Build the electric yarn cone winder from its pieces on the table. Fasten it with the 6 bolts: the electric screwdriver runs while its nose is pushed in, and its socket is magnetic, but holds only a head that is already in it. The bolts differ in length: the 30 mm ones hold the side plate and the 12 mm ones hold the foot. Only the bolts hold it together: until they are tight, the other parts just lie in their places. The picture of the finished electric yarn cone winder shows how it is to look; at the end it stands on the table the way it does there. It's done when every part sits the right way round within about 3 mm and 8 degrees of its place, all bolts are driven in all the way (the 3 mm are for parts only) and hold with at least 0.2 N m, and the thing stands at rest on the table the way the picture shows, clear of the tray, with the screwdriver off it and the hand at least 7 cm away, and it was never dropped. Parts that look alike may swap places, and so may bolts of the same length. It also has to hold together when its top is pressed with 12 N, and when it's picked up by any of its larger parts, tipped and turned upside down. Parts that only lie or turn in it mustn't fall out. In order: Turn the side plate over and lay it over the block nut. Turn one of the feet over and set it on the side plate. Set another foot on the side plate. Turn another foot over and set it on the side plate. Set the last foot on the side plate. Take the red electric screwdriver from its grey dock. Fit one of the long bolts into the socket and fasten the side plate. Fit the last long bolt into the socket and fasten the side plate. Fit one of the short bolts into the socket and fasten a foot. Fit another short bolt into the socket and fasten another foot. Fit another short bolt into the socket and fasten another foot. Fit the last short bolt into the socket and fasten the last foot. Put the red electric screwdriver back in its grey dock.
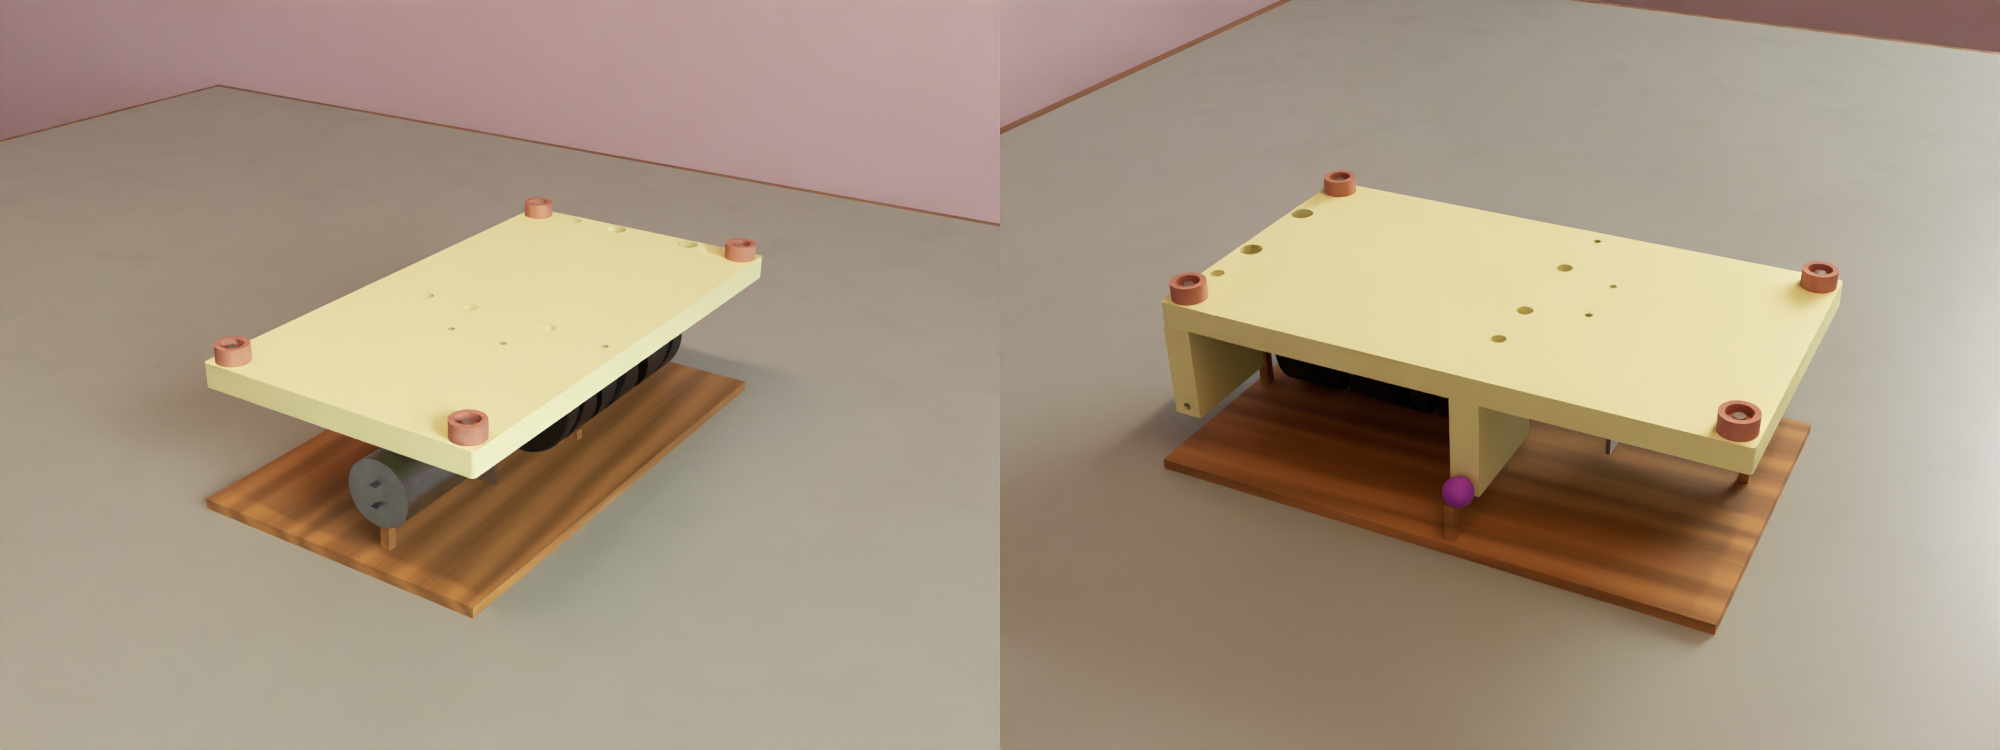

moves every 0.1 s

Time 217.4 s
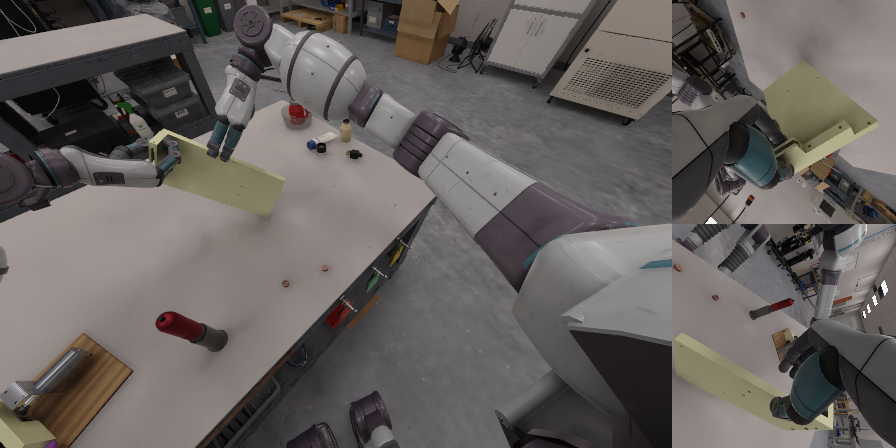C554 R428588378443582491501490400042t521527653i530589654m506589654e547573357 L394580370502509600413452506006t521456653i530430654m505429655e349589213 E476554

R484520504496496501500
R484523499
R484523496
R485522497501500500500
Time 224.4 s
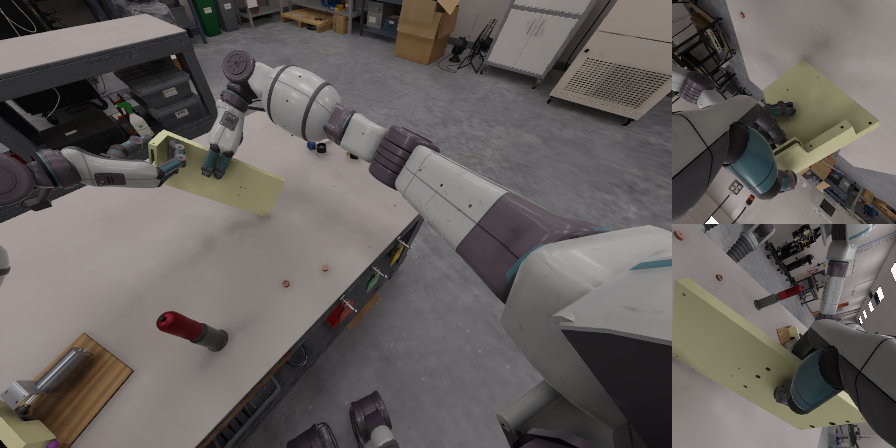C554 R416604377443581488504488401008t522544652i530573654m506573654e534578354 L394581371503508600413452506036t521471653i530415654m506414654e349589213 E476554

Rt502522492 Li500496500
Lt500501500
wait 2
L501500499
L501500495
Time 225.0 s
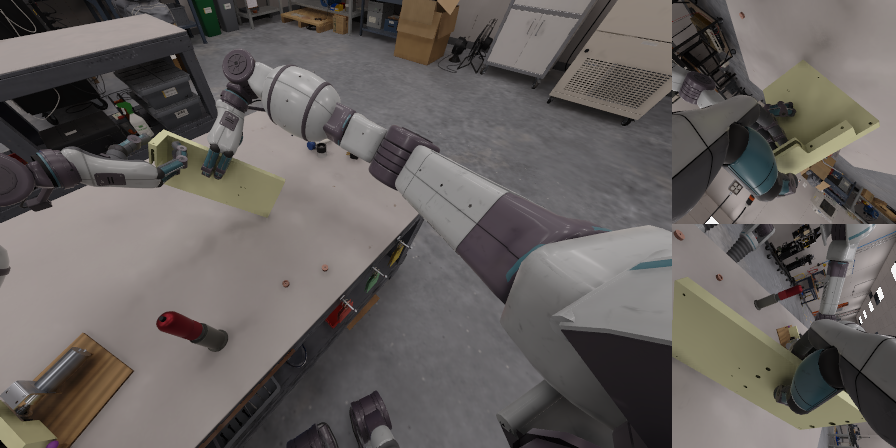C554 R416604377443581488504488401008t522544652i530572654m506573654e534578354 L394581370503508600413452506042t521474653i530411654m506411654e349589213 E476554

L500500490
R501499500 L499498481
L499496473e492488472
L499493467
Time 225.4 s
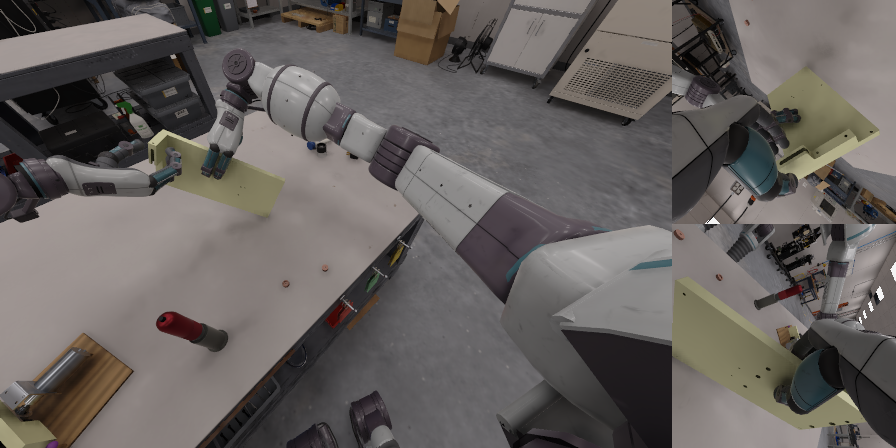C554 R416604377443581488504488401008t522544652i530572654m506573654e534578354 L394580362502508600413452506042t521474653i530411654m506411654e347586206 E476554

R501498500 L500493465499499500500
R502493500 L501492471497495500500
R502486501 L503493478495489499500
R503474501 L504500482492484499500
